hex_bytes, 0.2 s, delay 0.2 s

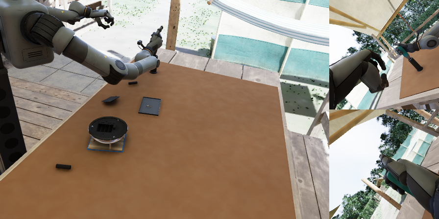R -19 488 1555, -27 -30 91, 95 -22 21, 0, tips 70 94 79, 24 39 85, 6 31 77, -12 27 71. L -274 495 1613, 65 75 8, -76 65 6, 1, tips 17 -34 108, 25 -59 109, 6 -44 75, -13 -40 67. Base. Camera 1478, 6 55 83, 99 -10 0

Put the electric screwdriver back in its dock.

7CB7F37E1800800800FFF800800800800800800800800800800800800800800800800800800FD5800800800800800800800800800800800800800800800
